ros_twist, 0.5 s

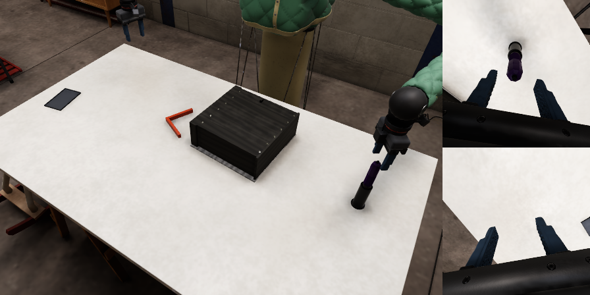R 559 -435 1045, 0 0 -100, 96 -27 0, 59. L 681 662 1004, 0 0 -100, 84 55 0, 58. Base. Camera 1524 628 1758, -59 -38 -71, -54 84 0

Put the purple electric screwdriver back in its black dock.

right_twist: {linear: {x: 0.000, y: 0.000, z: 0.000}, angular: {x: 0.00, y: 0.00, z: 0.00}}
right_gripper: {position: 0.059}
left_twist: {linear: {x: -0.001, y: 0.002, z: 0.036}, angular: {x: 0.00, y: 0.00, z: 0.00}}
left_gripper: {position: 0.063}
cmd_vel: {linear: {x: 0.000, y: 0.000}, angular: {z: 0.000}}
